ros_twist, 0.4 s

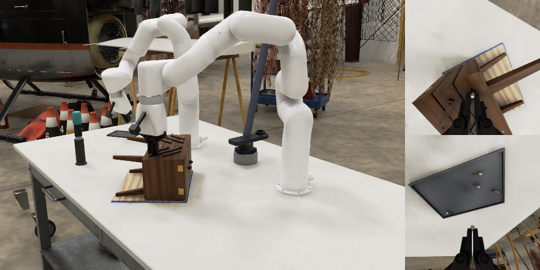R 182 -721 82, -39 -17 -90, 27 -96 7, 2. L 484 87 183, 0 -1 -100, 42 -91 1, 6. Camera 1191 1366 635, -56 -78 -27, -81 58 -2

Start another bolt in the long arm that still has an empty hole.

right_twist: {linear: {x: 0.000, y: 0.000, z: 0.000}, angular: {x: 0.00, y: 0.00, z: 0.00}}
right_gripper: {position: 0.000}
left_twist: {linear: {x: -0.001, y: 0.011, z: 0.002}, angular: {x: 0.00, y: -0.01, z: -1.06}}
left_gripper: {position: 0.000}
